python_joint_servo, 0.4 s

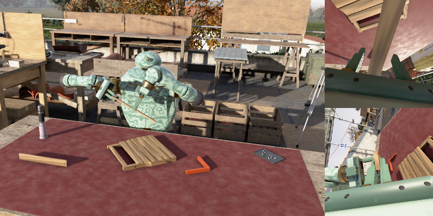R joints 131 61 -94 121 -103 26 -101, 586 -105 323, 60 77 -23, 26 -45 -85, 8. L joints 115 20 -61 89 125 -109 20, 590 4 281, 26 -45 -85, 97 13 22, 62. Torso joints 146. Base. Camera 2115 328 826, -94 -11 -33, -13 99 3
right.servo_j([2.286, 1.065, -1.645, 2.119, -1.792, 0.457, -1.770])
right.gripper.move(0.008)
left.servo_j([2.010, 0.349, -1.071, 1.556, 2.187, -1.910, 0.349])
left.gripper.move(0.062)
torso.move(0.146)
base.move(0.000, 0.000, 0.000)

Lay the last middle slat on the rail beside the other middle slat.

right.servo_j([2.286, 1.060, -1.645, 2.118, -1.799, 0.457, -1.762])
right.gripper.move(0.000)
left.servo_j([2.008, 0.353, -1.069, 1.558, 2.187, -1.910, 0.348])
base.move(0.000, -0.001, -0.111)
